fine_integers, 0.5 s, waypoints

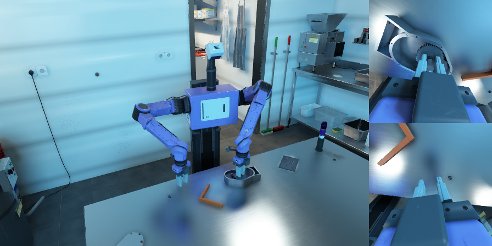R 502 -319 87, 0 0 -100, 49 -87 0, 32. L 494 25 64, 0 -3 -100, 46 -89 2, 22. Base. Camera 1581 -509 964, -88 18 -43, 22 97 -5
50158,-31895,8679,-30348,-7987,-41,3232,49396,2490,6405,30261,7397,-77,2205,0,0,0

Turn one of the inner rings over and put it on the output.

50190,-39132,5921,-31330,1334,-13,3232,49025,3411,11602,27124,5112,740,2534,1,-3,3
